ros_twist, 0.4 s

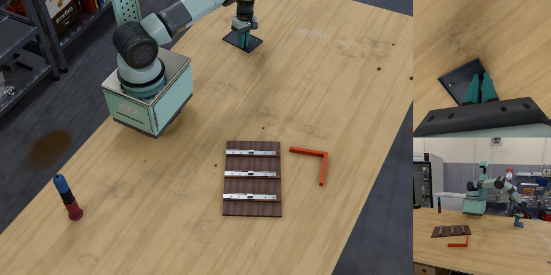R 101 503 19, 1 -16 -99, -44 -89 14, 10. Camera 917 -1001 1465, -37 53 -77, 86 51 -6

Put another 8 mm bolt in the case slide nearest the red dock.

twist: {linear: {x: 0.000, y: 0.000, z: 0.000}, angular: {x: 0.00, y: 0.00, z: 0.00}}
gripper: {position: 0.008}
